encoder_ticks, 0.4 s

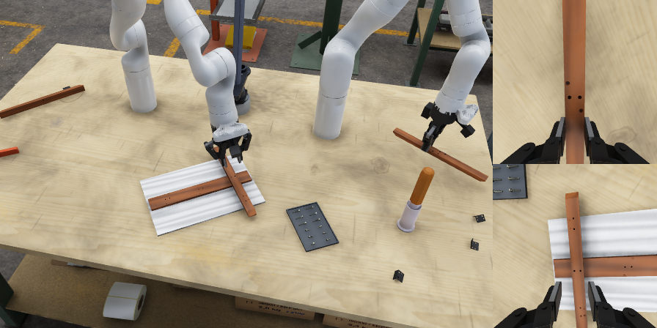R joints 40 38 -14 95 5 45 -24, 363 72 109, -4 11 -99, 50 -86 -11, 36. L joints -89 28 -15 124 9 34 6, 140 640 80, 1 -8 -100, 87 -48 5, 23. Camera 1254 307 1014, -69 -15 -71, -21 98 0
2504,2476,1884,3126,2099,2563,1770,36,1038,2365,1875,3454,2153,2435,2118,23

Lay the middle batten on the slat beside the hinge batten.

2240,2396,1727,3208,1870,2496,1913,39,1063,2334,1883,3388,2018,2652,1974,0
